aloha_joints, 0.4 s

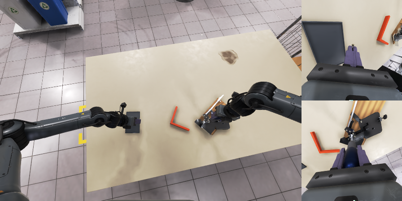R joints 95 67 -121 115 -65 -10 -30, 379 -367 180, 1 -1 -100, -26 -97 0, 35. L joints 55 46 -103 103 -25 -13 -61, 381 80 60, 13 -55 -82, -21 -83 52, 2. Torso joints 509. Base. Head 0 69. Camera 216 0 856, 36 0 -93, 0 -100 0
[0.963, 0.794, -1.792, 1.802, -0.435, -0.221, -1.073, 0.02, 1.661, 1.174, -2.120, 2.008, -1.129, -0.169, -0.522, 0.37, 0.509, 0.000, 0.000, 0.000, 0.001, 1.201]

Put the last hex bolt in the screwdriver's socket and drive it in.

[0.857, 0.842, -1.847, 1.694, -0.026, 0.125, -1.700, 0.05, 1.654, 1.174, -2.123, 2.008, -1.117, -0.180, -0.523, 0.00, 0.509, 0.000, 0.000, 0.000, 0.002, 1.201]
